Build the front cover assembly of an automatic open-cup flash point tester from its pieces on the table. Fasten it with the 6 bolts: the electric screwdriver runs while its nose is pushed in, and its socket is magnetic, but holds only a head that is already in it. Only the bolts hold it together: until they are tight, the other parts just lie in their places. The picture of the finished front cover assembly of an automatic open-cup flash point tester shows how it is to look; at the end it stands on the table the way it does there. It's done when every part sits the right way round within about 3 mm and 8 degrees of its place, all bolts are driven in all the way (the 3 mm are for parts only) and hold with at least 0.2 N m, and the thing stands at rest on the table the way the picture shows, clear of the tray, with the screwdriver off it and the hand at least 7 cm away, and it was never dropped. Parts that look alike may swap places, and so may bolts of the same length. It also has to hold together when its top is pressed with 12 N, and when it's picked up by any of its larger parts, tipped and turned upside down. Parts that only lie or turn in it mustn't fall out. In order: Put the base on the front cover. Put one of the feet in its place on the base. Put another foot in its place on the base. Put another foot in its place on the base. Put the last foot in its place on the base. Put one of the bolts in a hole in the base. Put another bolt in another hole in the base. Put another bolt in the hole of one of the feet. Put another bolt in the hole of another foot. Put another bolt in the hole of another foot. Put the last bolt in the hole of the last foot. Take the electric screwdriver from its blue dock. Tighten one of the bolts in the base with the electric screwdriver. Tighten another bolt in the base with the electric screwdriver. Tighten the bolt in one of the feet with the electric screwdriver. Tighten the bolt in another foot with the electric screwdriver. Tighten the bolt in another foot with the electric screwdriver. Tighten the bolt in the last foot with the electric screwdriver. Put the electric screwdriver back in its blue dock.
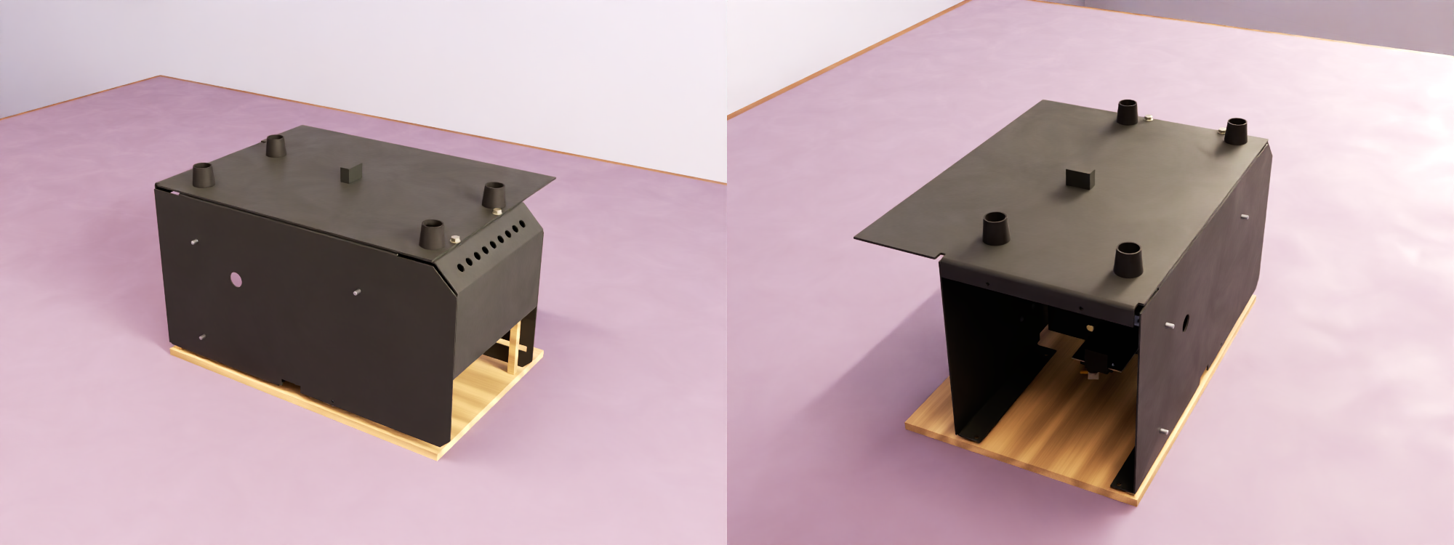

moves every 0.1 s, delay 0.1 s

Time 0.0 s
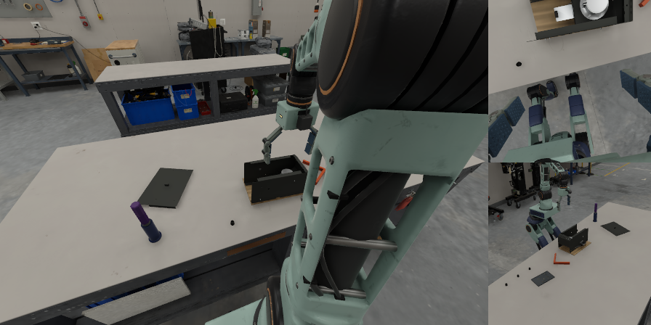C540 R535593365499600500595501531138e523504281

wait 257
B500504500
B501511500
B502518500
B502523500
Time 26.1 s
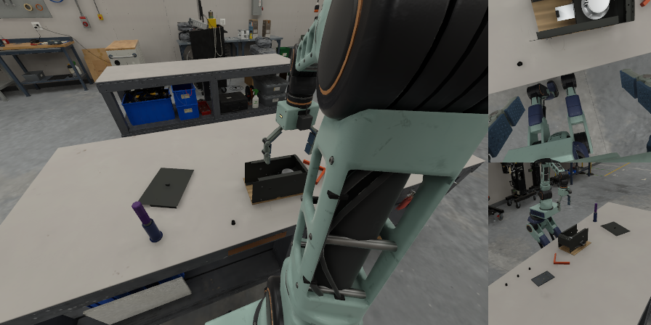C540 R535593365499600500595501531138e521504280

B503528500
B503531500
B503533500
B503535500
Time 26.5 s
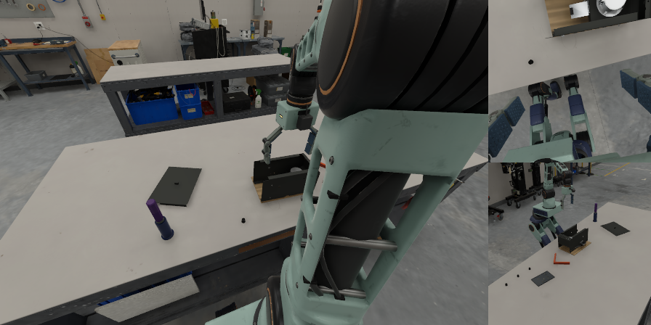C540 R536593365499600500595501531138e521504280

B503534500
B503532500
B503529500
B503525500
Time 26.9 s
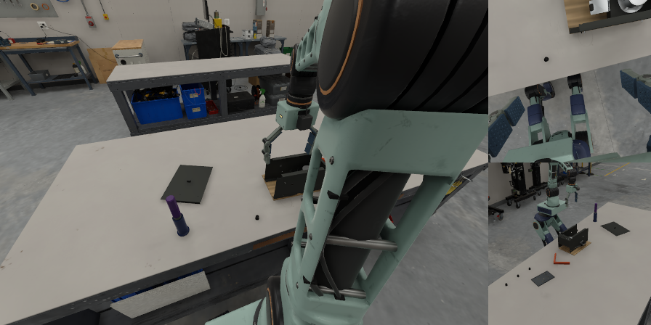C540 R536593365499600500595501531138e523504281

B502519500
B501513500
B500507500
hold
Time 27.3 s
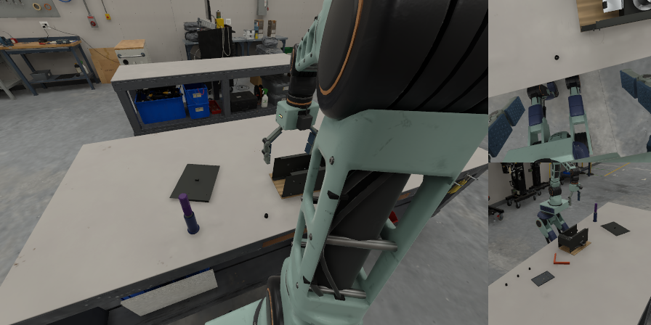C540 R536593365500600500595500531138e523504281

hold
hold
hold
hold
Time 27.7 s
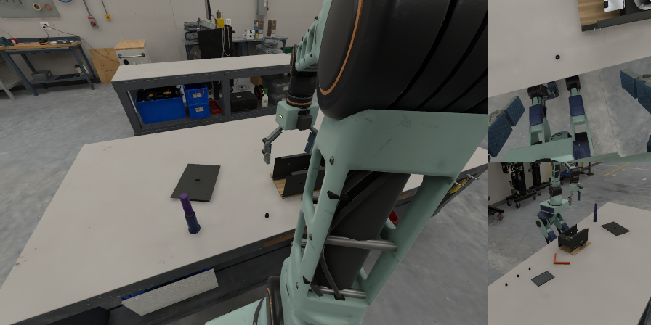C540 R535593365499600500595501531138e523504281

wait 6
R500496500
R500489500500500500495
R495482502500498500500
R487478505500495500485
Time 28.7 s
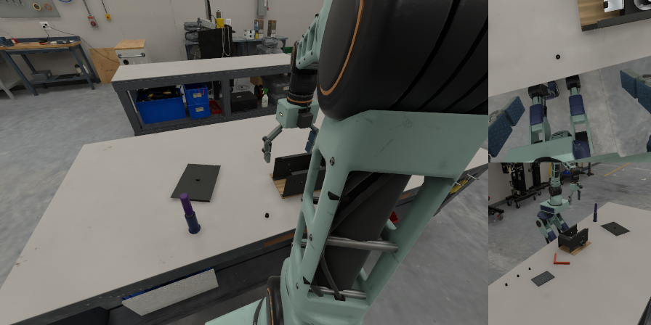C540 R535590365499600500595501531135e522504280

R475489513500492500500
R465509519500489500489
R460524522499486500500
R460528522500486500489
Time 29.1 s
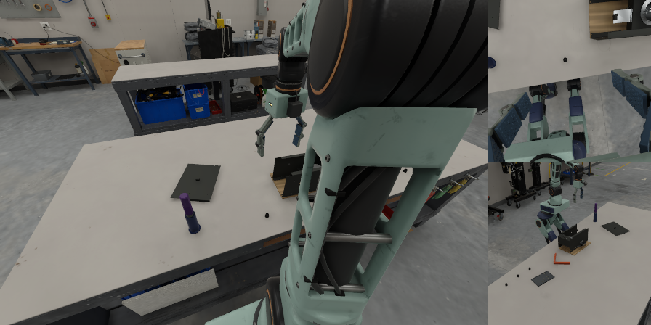C540 R526587370500600500591500542114e521505284

R462527520500487501500
R460526519500486501489
R458527519500486501500
R458527519501486501489
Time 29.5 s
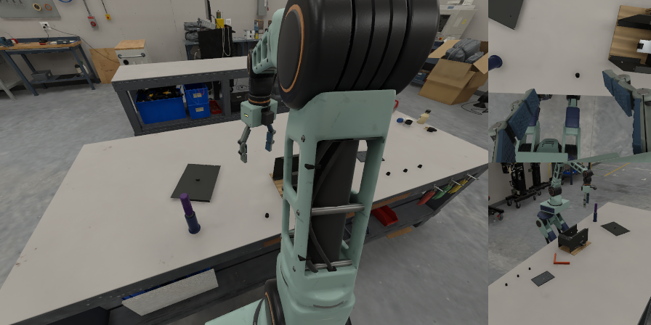C540 R509599380499600498580501560093e518508296

R460526519501487501500
R461525519501487500490
R461526520500486500500
R461527520500486501490
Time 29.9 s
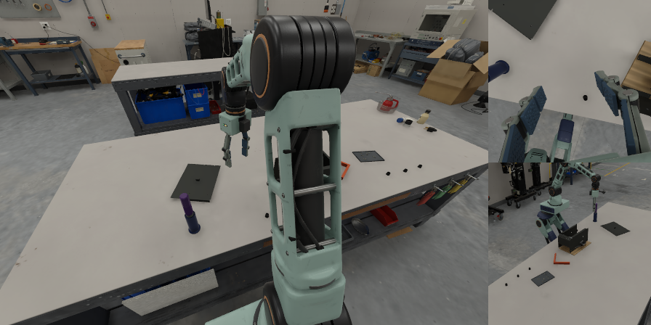C540 R491611388500600498566502575072e512514308

R462527519501487501500
R460526518501486501489
R459527520501486501500
R461529523501487501490
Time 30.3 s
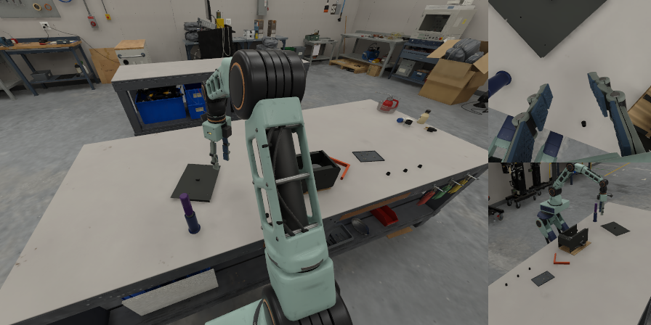C540 R472624398499600497547503588051e503527324

R462529524500487501500
R462527524500486500492
R463525521501487500500
R465523516501488501495
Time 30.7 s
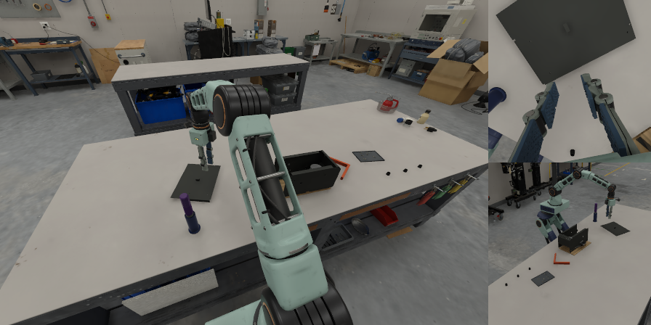C540 R457634407500600496530503595033e496540334

R470519512501490501500
R475517511501492501500
R482513509501494501500
R488509507501496501500
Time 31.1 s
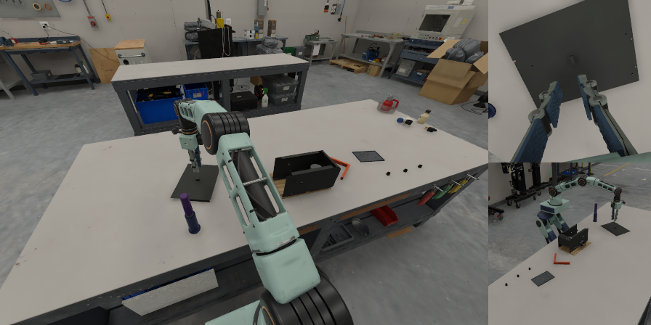C540 R444643413500600497515503599028e488556340

R494505504
R498502502500499500503
hold
R500500500500500500495
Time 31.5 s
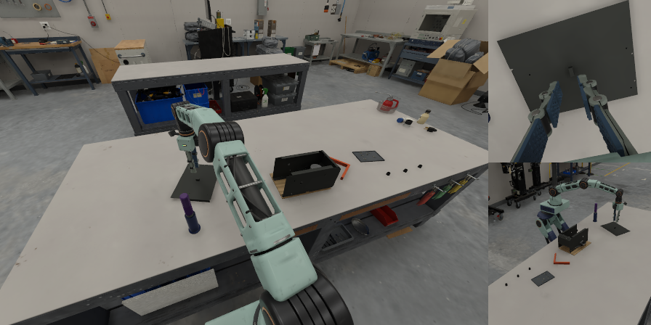C540 R441646415500600497511503599031e485562342

hold
hold
R500500500501500500505
hold
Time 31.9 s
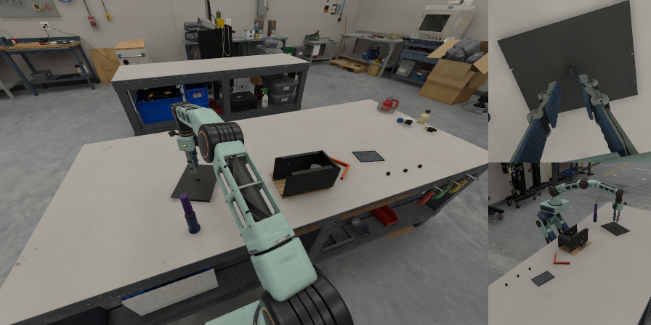C540 R441646415500600497511503599031e485562342

R500499500500500500500
hold
hold
hold
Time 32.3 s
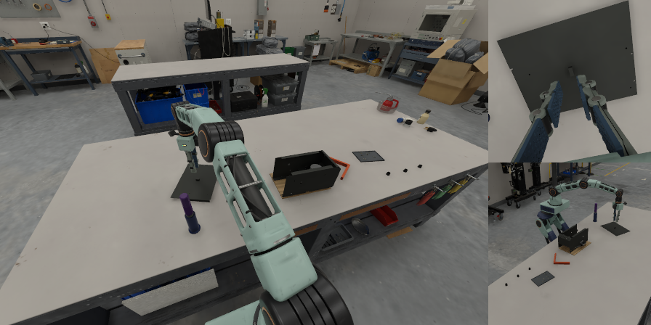C540 R441646415500600497511503599026e485562342

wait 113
R500502500500500500503
R500507501
R500515501500500500497
R500525502
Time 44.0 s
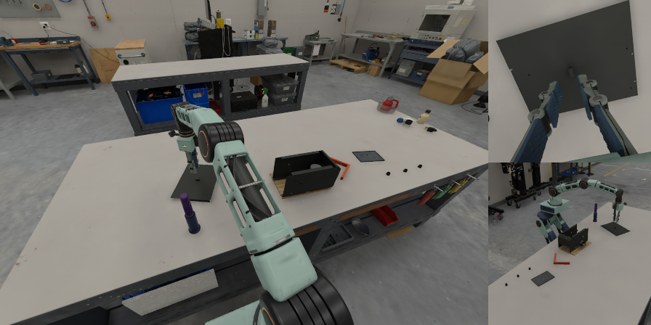C540 R441647415500600497511503599029e485562342

R500532502500500500491
R499532501
R498527500
R499519499
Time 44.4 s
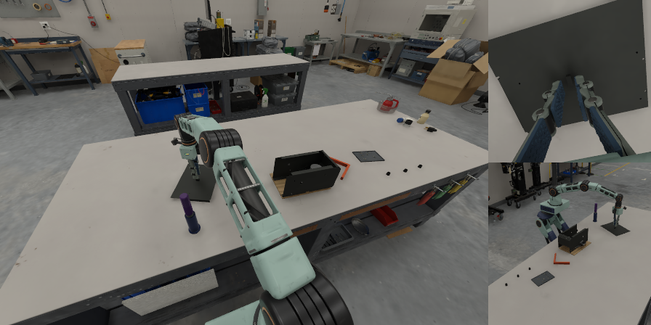C540 R441661416500600497511503599019e484570344

R500514500
hold
R500502500500499500503
R500501500500499500497
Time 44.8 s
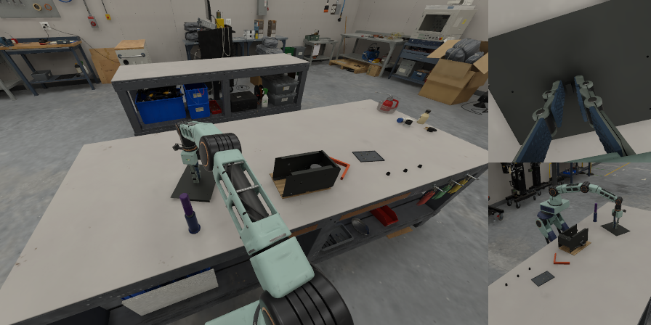C540 R441665416500600497511503599019e484571345

R500501500500500500496
R500499500
R500501499
hold
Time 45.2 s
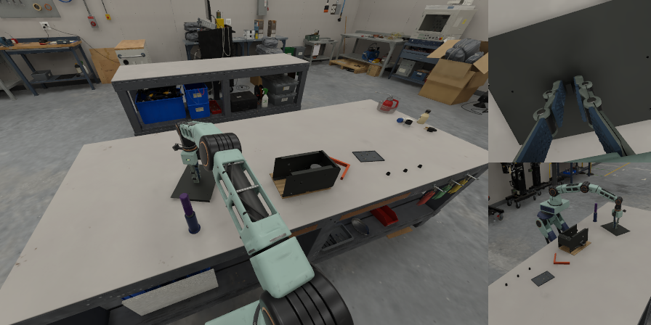C540 R441665416500600497511503599018e484571344

hold
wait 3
R500501500500500500491
R500501500500500500491
R500501500500500500486
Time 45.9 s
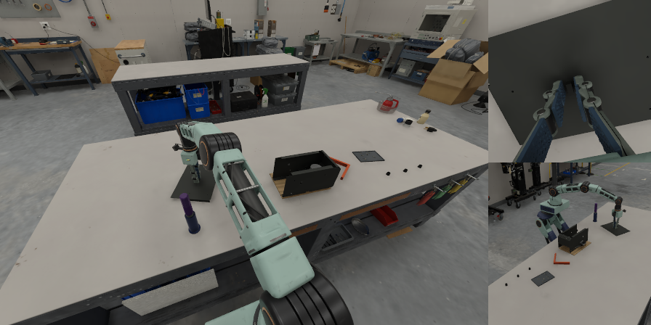C540 R441665416500600497511503599014e484571344

R500498500
hold
hold
hold
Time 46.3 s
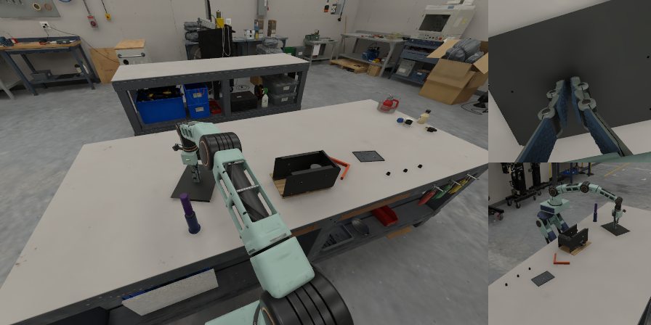C540 R441666415500600497511503599007e484571344

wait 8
R500497500
R500492500
R501484500
R501472500
R501463500
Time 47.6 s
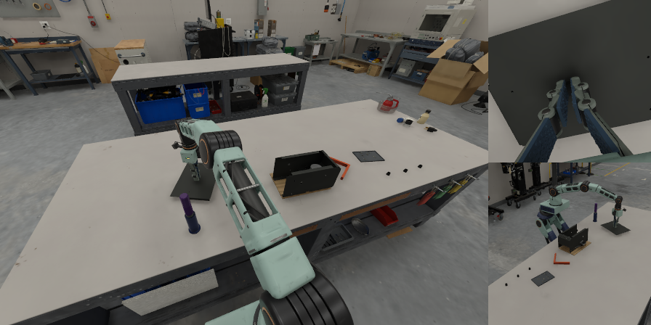C540 R441660415500600497511503599007e484568343

R501455501
R502451502
R501448502
R500450501
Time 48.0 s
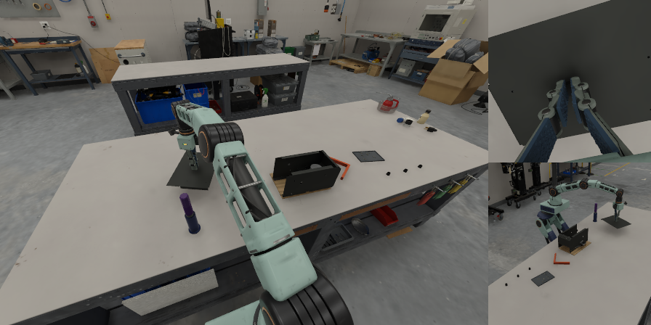C540 R441642416500600497511503599007e485563342

R499454500
R500461500
R500469499
R501475498
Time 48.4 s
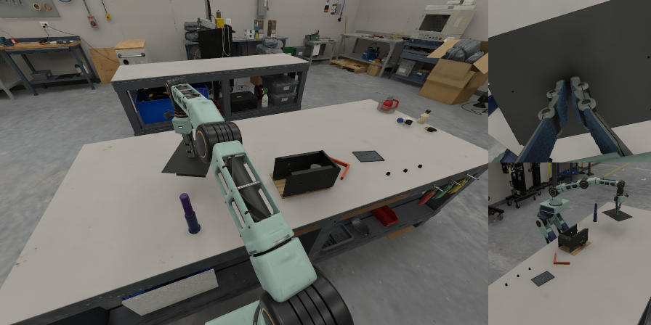C540 R441624417500600498511503599007e484562341

R501481497
R501487498
hold
hold
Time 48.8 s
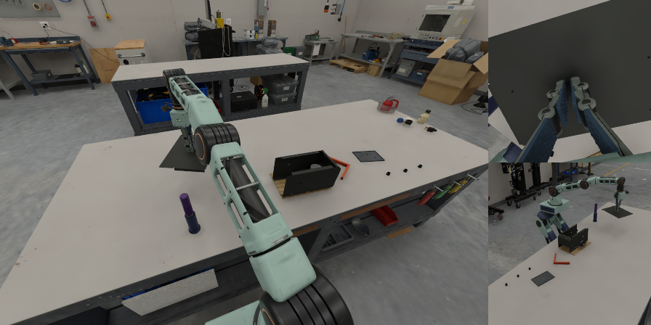C540 R441618416499600498511502599007e483563341

hold
R500498499
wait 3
B500498500
B500495500
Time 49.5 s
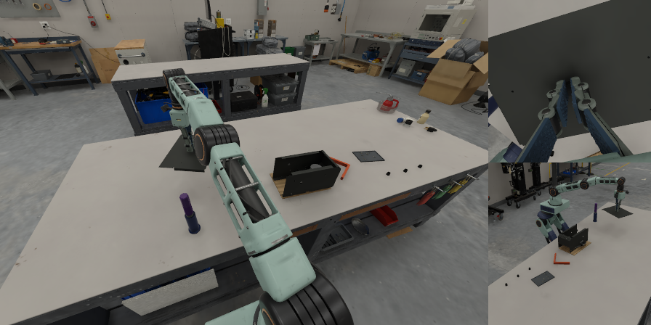C540 R441618416500600497511503599007e482564341

B500492500
B500490500
B500488500
B500485500
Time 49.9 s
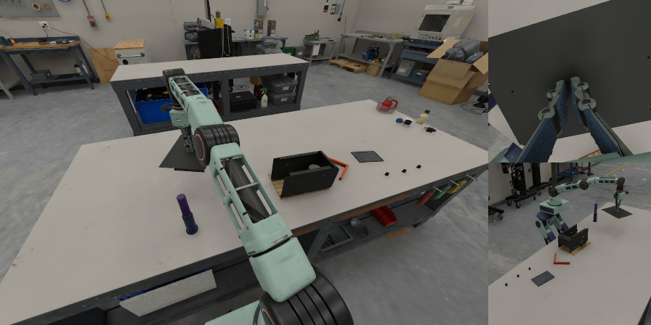C540 R441618416500600497511503599007e482564341

B500482501
B500480501
B500478500
B500476500
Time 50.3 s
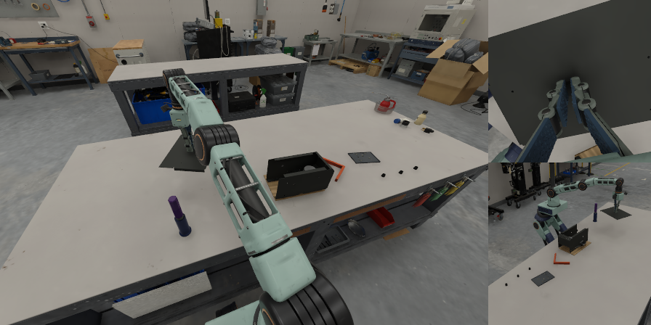C540 R441618416500600497511503599007e482564341

B500474500
B500472501
B500470501
B500468500
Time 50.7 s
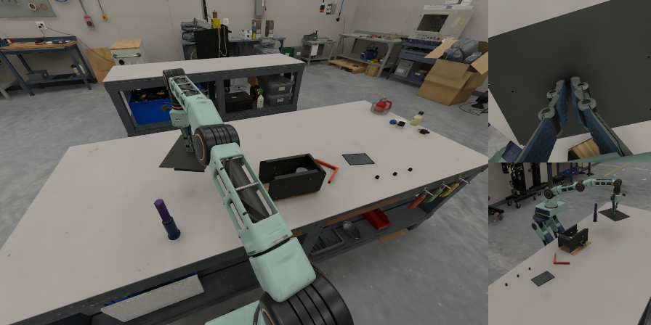C540 R441618416500600497511503599007e484564342

B500467500
B500466501
B500464501
B500463500
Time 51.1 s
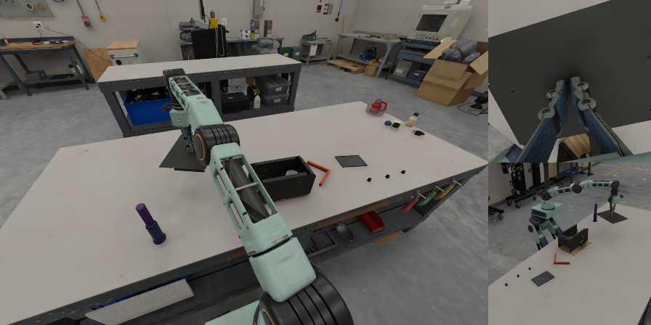C540 R441618416500600497511503599007e484564342

B500462500
B500462501
B500461501
B500460501
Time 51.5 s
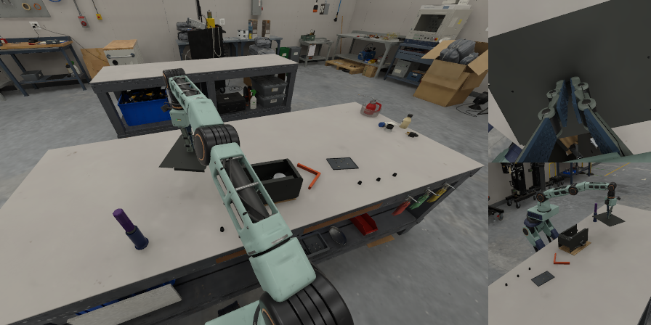C540 R441618416500600497511503599007e483564341

B500459500
B500459500
B500460501
B500461501
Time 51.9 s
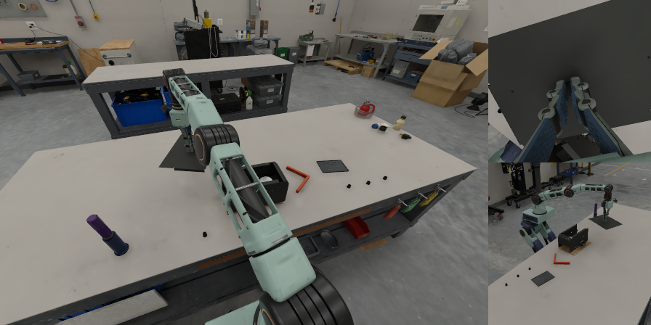C540 R441618416500600497511503599007e482564341

B500461501
B500461500
B500462500
B500462501
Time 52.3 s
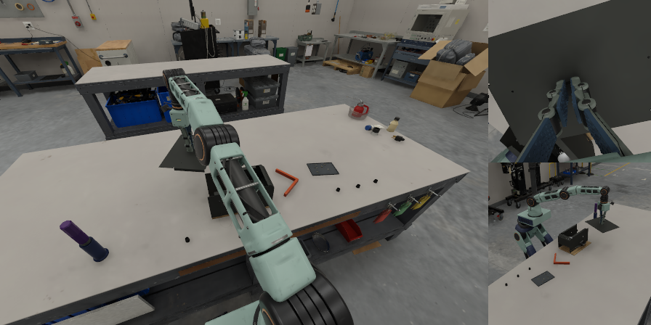C540 R441618416500600497511503599007e482564341

B500464501
B500465501
B500467500
B500468500
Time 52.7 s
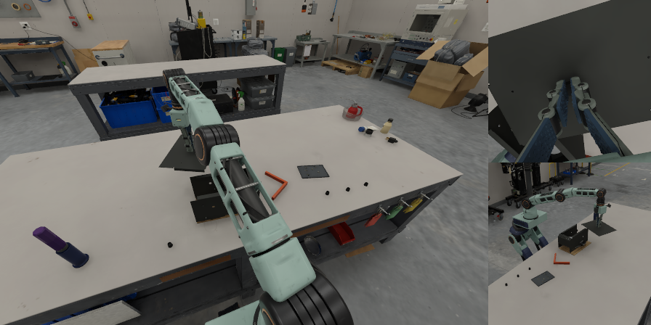C540 R441618416500600497511503599007e482564341

B500470500
B500472501
B500474501
B500476501
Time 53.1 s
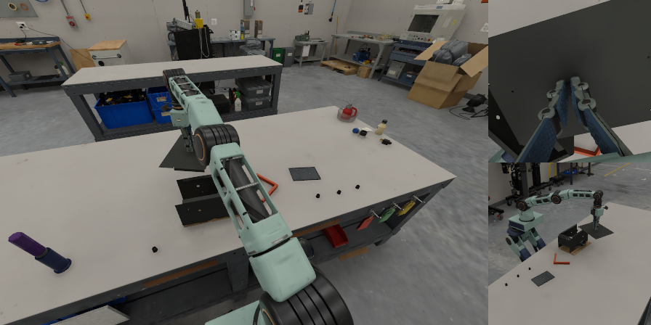C540 R441618416500600497511503599007e482564341

B500478500
B500480500
B500482500
B500484500
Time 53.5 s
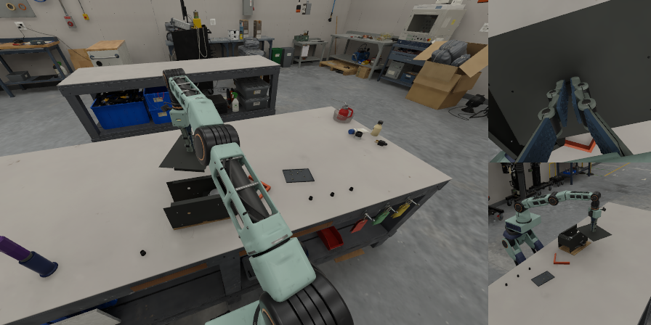C540 R441618416500600497511503599007e482564341

B500488500
B500490500
B500492500
B500495500
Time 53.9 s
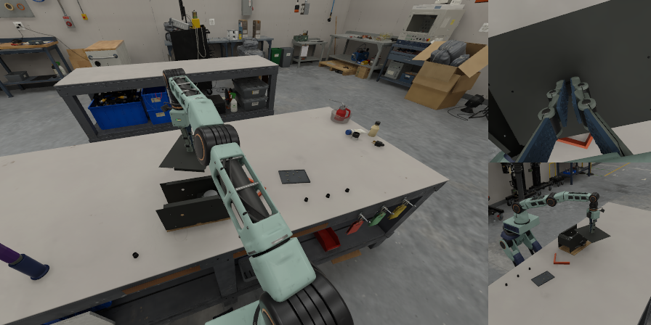C540 R441618416500600497511503599007e483564341

hold
hold
hold
hold
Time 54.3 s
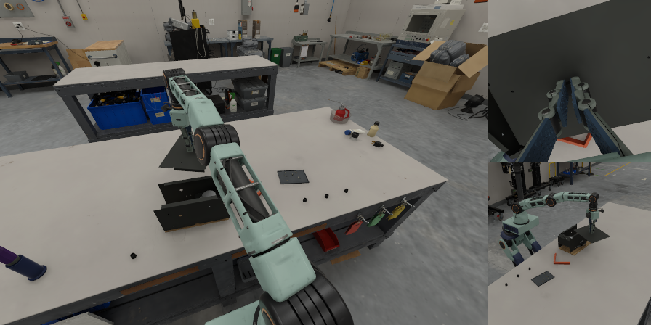C540 R441618416500600497511503599007e482564341

hold
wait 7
R500496500
R500491499
R500486496500502500500
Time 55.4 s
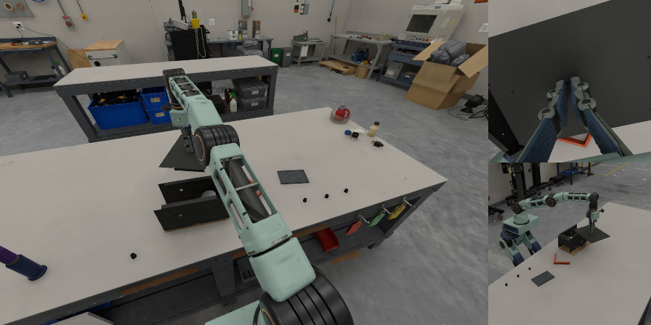C540 R441617416499600498511502599007e482565342

R499483489500507500500
R498485482500512500500
R498491477500516500500
R499498474500519500500
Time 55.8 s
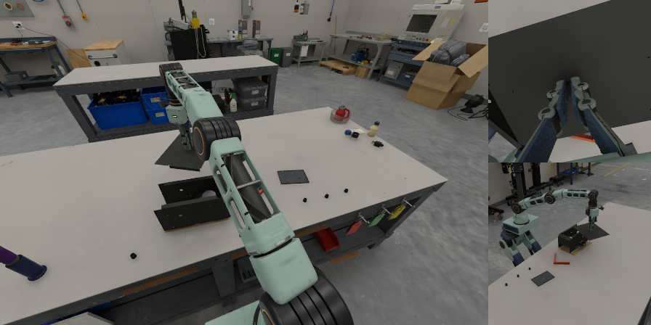C540 R440612412499600498521502598007e484555338

R500502472500520499500
R500503471500520500500
R498503471500520500500
R497503472499520499500
